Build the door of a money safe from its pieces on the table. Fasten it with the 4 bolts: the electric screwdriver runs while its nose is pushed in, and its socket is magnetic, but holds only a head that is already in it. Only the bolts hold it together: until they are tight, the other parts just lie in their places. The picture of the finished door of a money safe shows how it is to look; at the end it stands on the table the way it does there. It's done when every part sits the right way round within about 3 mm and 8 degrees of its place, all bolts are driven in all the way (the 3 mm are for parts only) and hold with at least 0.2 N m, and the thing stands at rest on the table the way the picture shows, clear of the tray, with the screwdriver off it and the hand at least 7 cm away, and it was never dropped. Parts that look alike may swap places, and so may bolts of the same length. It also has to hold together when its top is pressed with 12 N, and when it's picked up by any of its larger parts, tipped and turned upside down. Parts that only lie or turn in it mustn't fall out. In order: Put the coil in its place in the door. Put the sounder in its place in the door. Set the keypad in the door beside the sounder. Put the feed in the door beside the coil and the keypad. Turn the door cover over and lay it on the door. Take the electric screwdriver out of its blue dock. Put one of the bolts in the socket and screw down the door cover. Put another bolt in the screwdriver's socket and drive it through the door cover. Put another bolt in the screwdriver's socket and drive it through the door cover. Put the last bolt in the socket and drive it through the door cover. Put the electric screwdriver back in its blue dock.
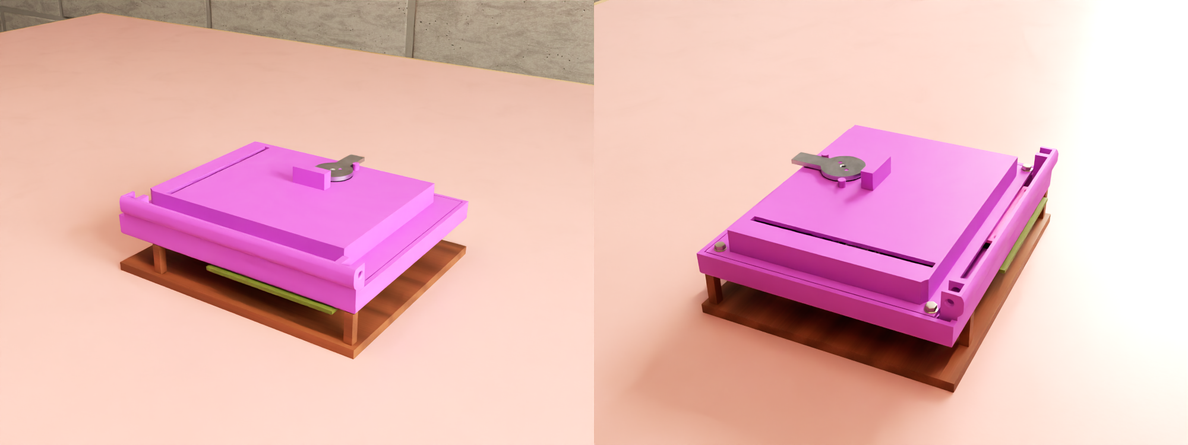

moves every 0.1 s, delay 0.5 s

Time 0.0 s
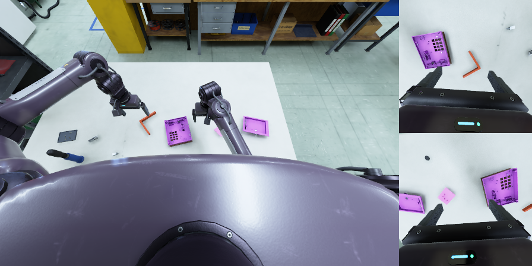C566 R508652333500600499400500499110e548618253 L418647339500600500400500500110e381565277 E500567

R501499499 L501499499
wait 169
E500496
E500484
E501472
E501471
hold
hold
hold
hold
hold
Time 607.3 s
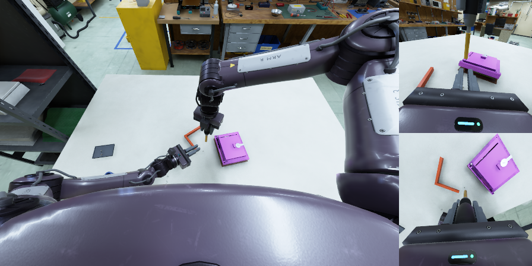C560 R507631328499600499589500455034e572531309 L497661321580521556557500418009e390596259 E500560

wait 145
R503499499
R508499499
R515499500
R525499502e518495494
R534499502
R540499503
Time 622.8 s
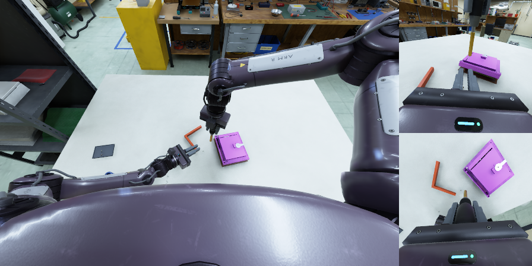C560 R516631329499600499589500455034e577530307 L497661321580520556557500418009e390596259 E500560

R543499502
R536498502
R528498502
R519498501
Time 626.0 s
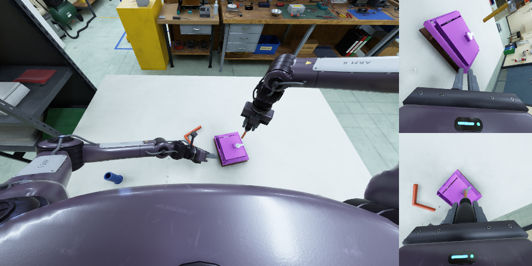C560 R556632333499600499589500455034e606529289 L519667309578562502556431453009e401587286 E500560

L465496509494487525500
L465493512497486524500e515478517
L466490514499487521500
L468489514501488518500e512479512
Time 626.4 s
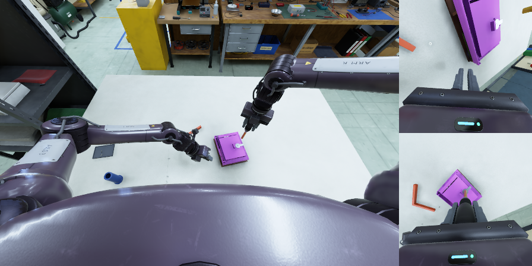C560 R556631333499600499589500455034e606529289 L509668307553584490582446481009e407578296 E500560

L472489513503489516500
L476488512504491513500
L482490509503493510500
L487493506502495507500e508491505
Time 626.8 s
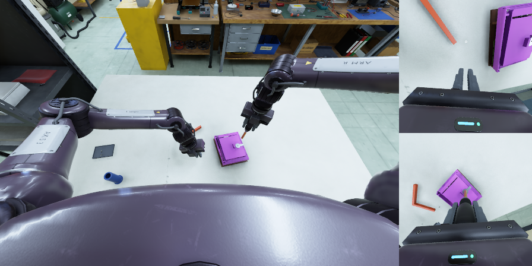C560 R556631333499600499589500455034e606529289 L494665313523597492597477502009e412568303 E500560

L493496503501497504500
L497498500
L499499499
hold
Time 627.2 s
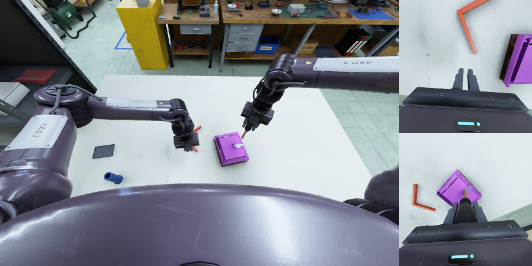C560 R556631333499600499589500455034e606529289 L485661318505600498599495514009e415563305 E500560

hold
hold
hold
hold
hold
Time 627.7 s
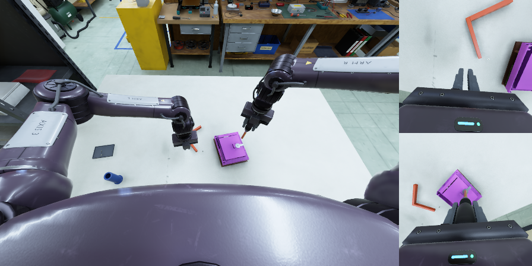C560 R556631333499600499589500455034e606529289 L482660320500600500598500518009e416560306 E500560

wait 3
L500500499
L503501499
L508504499
L515508499
L522512498
L528515499501500500500
L531516499
L529517499
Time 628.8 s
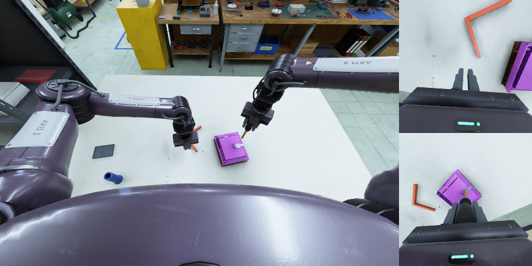C560 R556631333499600499589500455034e606529289 L484661320500600500598500518009e419561307 E500560

L524518499
L517517499
L510515498
L503511499
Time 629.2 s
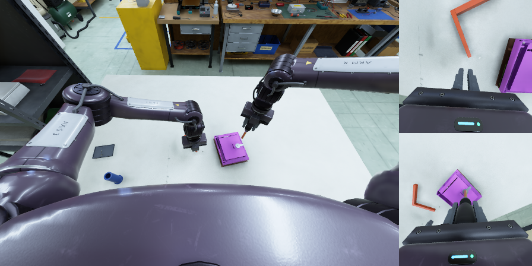C560 R556631333499600499589500455034e606529289 L494667320500600500598500518009e427565308 E500560

L500507499
hold
L499500499
hold
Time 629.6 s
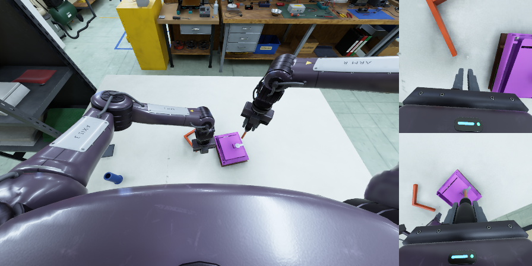C560 R556631333499600499589500455034e605529289 L504675319500600500598500518009e440572308 E500560

hold
hold
hold
hold
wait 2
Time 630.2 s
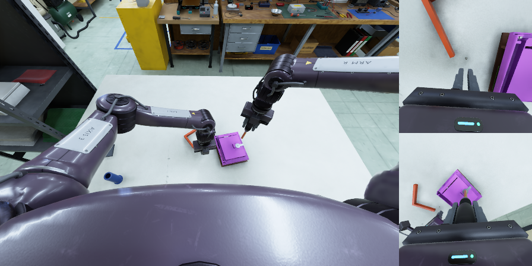C560 R556631333499600499589500455034e606529289 L504677320500600500598500518009e441573308 E500560

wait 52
L499500500500500500490
L498501504
L497503508
L496504514
L496506517
L497507515
L497508511
L497508506
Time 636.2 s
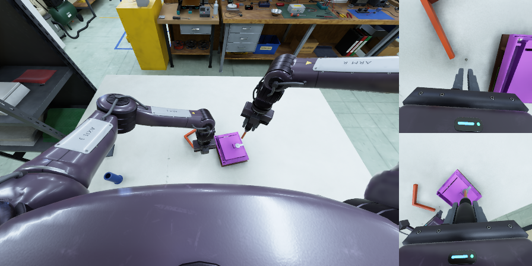C560 R556631333499600499589500455034e606529289 L504678322500600500598500518009e441573308 E500560

L498508503
L499507501
L500505499
L500502497
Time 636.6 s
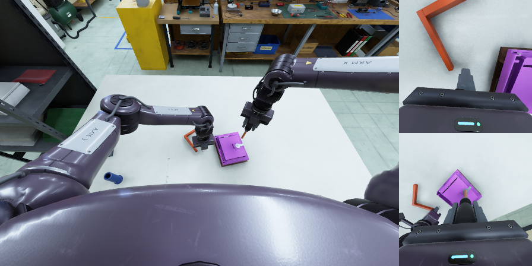C560 R556631333499600499589500455034e606529289 L503682328500600500598500518000e443574307 E500560

L499500497
L499500496
L499499495
L500499494
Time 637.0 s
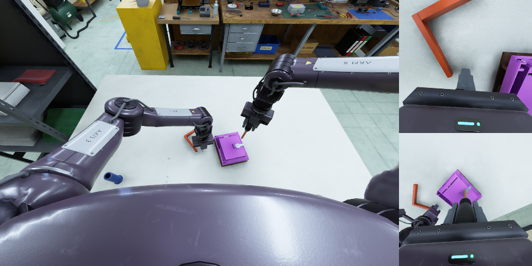C560 R556631333499600499589500455034e606529289 L503685330500600500598500518000e445576306 E500560

L500499495
L500499495
L500499495500500500514
L500499495500500500510
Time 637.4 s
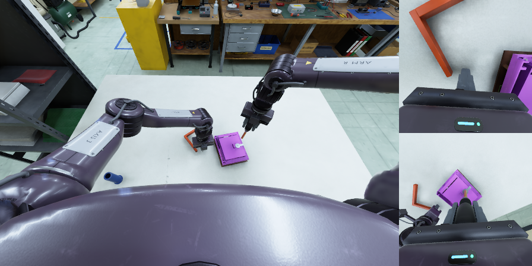C560 R556631333499600499589500455034e606529289 L503685328500600500598500518000e444576306 E500560

L500499496
L500496496
L500493494
L500492491
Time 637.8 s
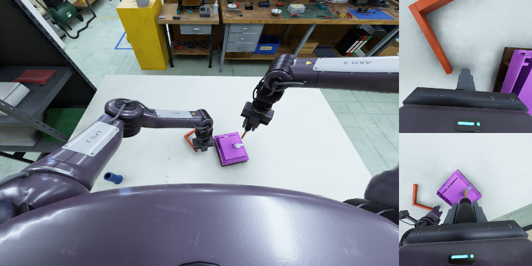C560 R556631333499600499589500455034e606529289 L503685327500600500598500518000e444576306 E500560

L501493489
L501495489
L500497491
L499499494e501498501
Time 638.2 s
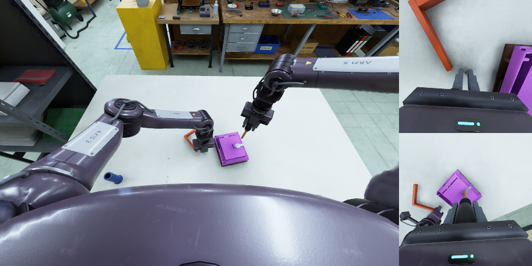C560 R556631333499600499589500455034e606529289 L504684325500600500598500518010e443576306 E500560

hold
hold
hold
hold
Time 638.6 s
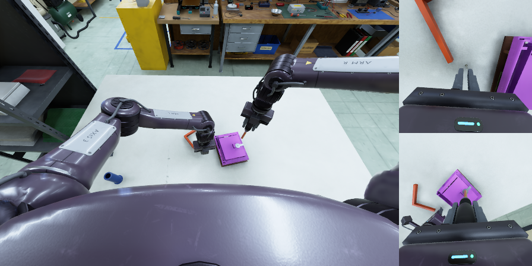C560 R556631333499600499589500455034e606529289 L504682321500600500598500518010e442575307 E500560

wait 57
L500500499500498499500
L500502500500495499500
L500504500500493500500
L501505499500493500500
L500505499500493500500
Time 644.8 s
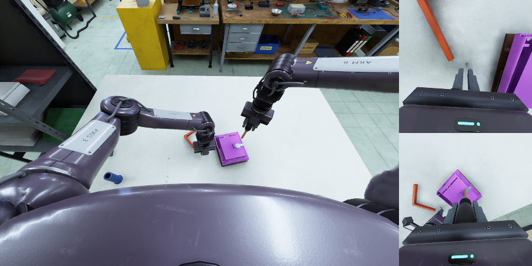C560 R556631333499600499589500455034e606529289 L504682320500600500598500518010e442574307 E500560

L500504500500493500500
L500504501500494500500
L500504500500494500500
L500503499
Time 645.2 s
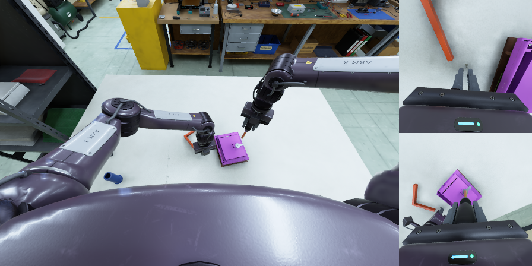C560 R556631333499600499589500455034e606529289 L505684321500600500596500527010e443576306 E500560

L499502499
L499501499
L499501499
L500501499
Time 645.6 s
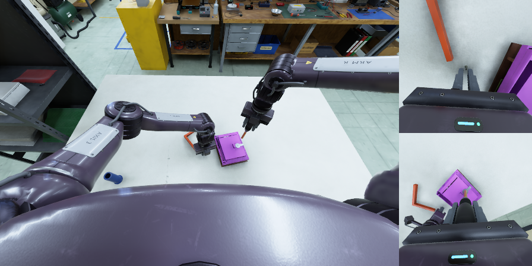C560 R556631333499600499589500455034e606529289 L505686321500600500593500536010e444578305 E500560

L500501498
L499501498
L499502499
L499503499
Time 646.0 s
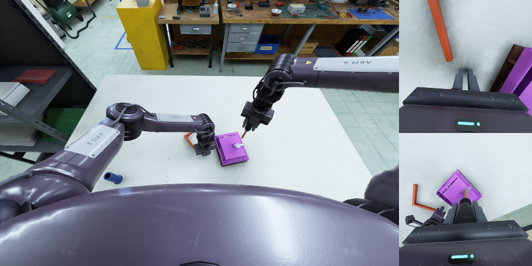C560 R556631333499600499589500455034e606529289 L505687321500600500593500537010e444579305 E500560

L499499499
hold
hold
hold
hold
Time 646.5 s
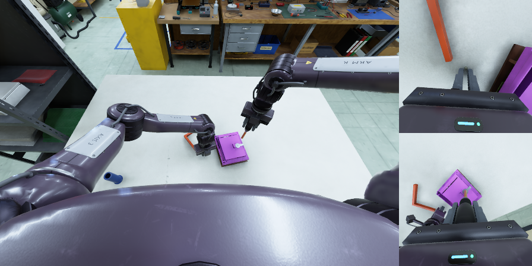C560 R556631333499600499589500455034e606529289 L506687321500600500593500537010e444579305 E500560

hold
hold
hold
hold
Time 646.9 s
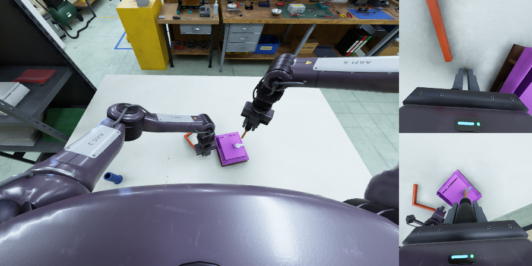C560 R556631333499600499589500455034e606529289 L506687321500600500593500537010e444579305 E500560

hold
L499499499501500500490
hold
hold
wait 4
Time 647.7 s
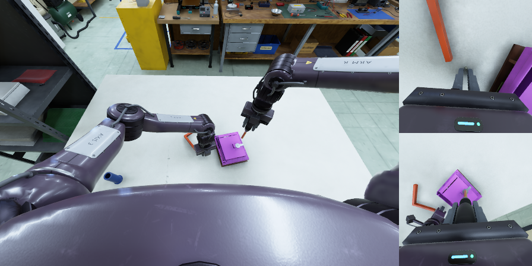C560 R556631333499600499589500455034e606529289 L506687321500600500593500537010e444579305 E500560

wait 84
R498498499500499500500 L499498499
R493498498500496500500 L499495499
R486497497500492500500 L499491499
R475496496501485500500 L499485499
R465495496501479500500 L498480499500501498500
R459494495500475499500 L498480500502505496500
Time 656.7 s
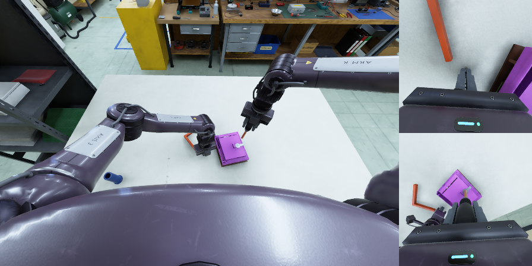C560 R556631333499600499589500455034e606529289 L506687321500600500593500537002e444579305 E500560

R455494495500473500500 L498483501506510492500
R455494495500472500500e465492518 L498488501511516488500
R455494494500472500500 L498492502516520485500
R453493494501471500500 L499495501519523484500
